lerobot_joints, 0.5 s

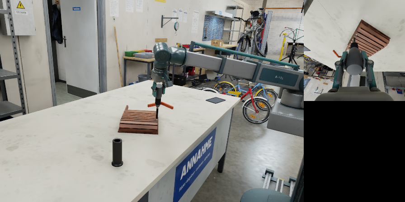R joints -45 100 157 157 -25 -104 68, 641 459 235, 23 -35 -91, 49 85 -20, 36. Torso joints 580. Base. Camera 84 1383 540, 51 -80 -31, -83 -55 4
{"j1.pos": -45.2, "j2.pos": 99.8, "j3.pos": 156.8, "j4.pos": 156.8, "j5.pos": -25.3, "j6.pos": -103.8, "j7.pos": 67.8, "grip.pos": 38, "t1.pos": 580.0, "forward.pos": 0.0, "left.pos": 0.0, "turn_left.pos": 0.0}

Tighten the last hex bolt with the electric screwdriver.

{"j1.pos": -43.3, "j2.pos": 101.7, "j3.pos": 157.1, "j4.pos": 157.1, "j5.pos": -19.1, "j6.pos": -104.1, "j7.pos": 51.7, "grip.pos": 28, "t1.pos": 580.1, "forward.pos": 0.0, "left.pos": -0.2, "turn_left.pos": 0.0}
